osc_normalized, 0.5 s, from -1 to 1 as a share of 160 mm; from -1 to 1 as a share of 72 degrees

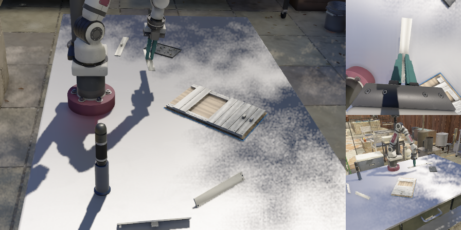R 224 202 92, -11 10 -99, 99 4 -11, 7. Camera 69 -1439 925, 13 82 -56, 99 -12 7

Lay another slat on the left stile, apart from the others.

[0.505, -0.446, 0.008, 0.008, -0.002, -0.227, 1.00]
